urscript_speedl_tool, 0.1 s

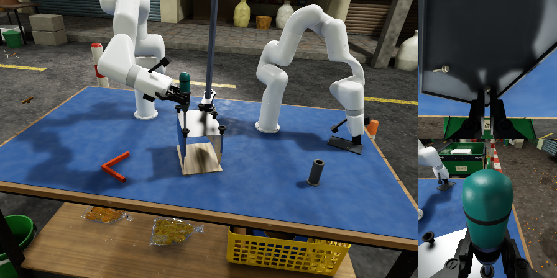R -79 369 857, 93 32 -15, -16 0 -99, 34. L 726 673 1114, 33 94 -3, 11 0 99, 7. Camera 705, 2 53 85, 100 -4 0

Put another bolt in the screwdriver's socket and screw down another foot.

speedl(in_tool([0.000, 0.000, 0.000, 0.00, 0.00, 0.00]), a=5) # right
rq_move(185) # right
speedl(in_tool([0.000, 0.000, 0.000, 0.00, 0.00, 0.00]), a=5) # left
rq_move(255) # left
